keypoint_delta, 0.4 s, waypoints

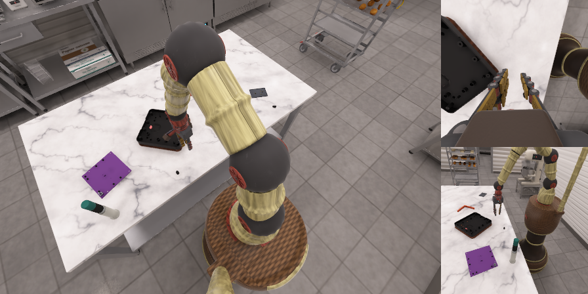R -171 856 485, 0 100 1, 71 1 -71, 30. Base. Camera 972, 0 88 48, 100 0 0

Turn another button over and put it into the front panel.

R441530391504500500496499494 B500500500
